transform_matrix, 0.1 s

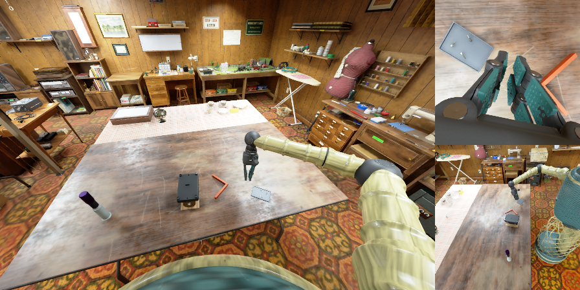R 674 -218 902, -33 6 -94, 16 99 1, 12. Camera 135 -6 1591, 77 -5 -63, -6 -100 0
matrix: -0.930 0.163 -0.331 0.674 0.151 0.987 0.060 -0.218 0.336 0.006 -0.942 0.902; gripper: 0.012

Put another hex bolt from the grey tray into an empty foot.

matrix: -0.938 -0.085 -0.336 0.663 -0.083 0.996 -0.023 -0.252 0.337 0.007 -0.941 0.886
